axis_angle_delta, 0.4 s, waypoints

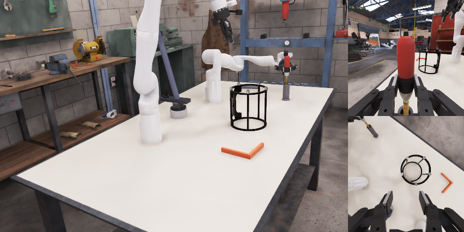R 307 28 428, 23 17 -96, 60 -80 0, 56. L 463 508 187, 33 -94 0, -94 -33 -1, 30. Camera 917 -1345 588, -54 77 -34, 83 55 -8

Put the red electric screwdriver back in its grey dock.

right position: 0.0 0.0 0.0
left position: 0.1 0.0 -5.1; rotation: 0.92 0.32 0.21 0.1; gripper: 2.1
